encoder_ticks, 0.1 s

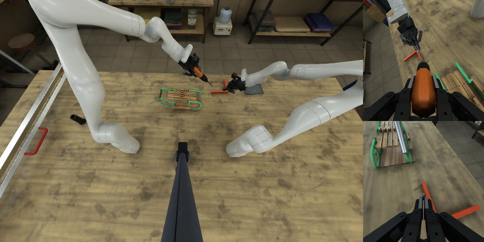R joints -63 62 -60 112 11 31 86, 487 -302 90, 18 67 -72, 97 -26 0, 2. L joints -3 34 -42 96 -24 35 111, 477 -69 252, 2 -68 -73, -84 39 -38, 33. Camera -101 2 803, 41 1 -91, 3 -100 0
1334,2750,1363,3323,2179,2404,3023,2,2018,2440,1569,3144,1772,2446,3310,33

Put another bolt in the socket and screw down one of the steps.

1359,2837,1313,3262,2179,2511,3088,0,2015,2440,1566,3144,1770,2446,3313,23
